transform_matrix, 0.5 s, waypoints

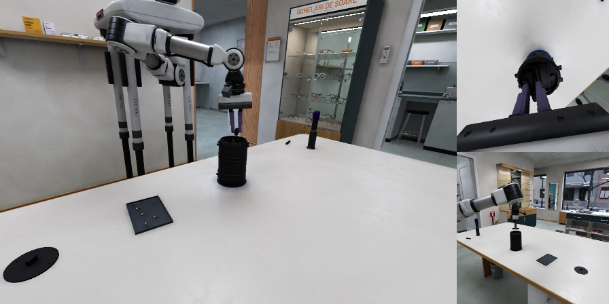R 728 -8 202, 6 6 -100, -71 -70 -8, 13. Base. Camera 1261 -509 377, -71 62 -34, 65 76 3
matrix: 0.704 -0.708 0.056 0.728 -0.711 -0.701 0.063 -0.008 -0.006 -0.084 -0.996 0.202; gripper: 0.013
base: 0.000 0.000 0.000

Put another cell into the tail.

matrix: 0.707 -0.705 0.063 0.728 -0.708 -0.704 0.064 -0.004 -0.001 -0.090 -0.996 0.189; gripper: 0.011
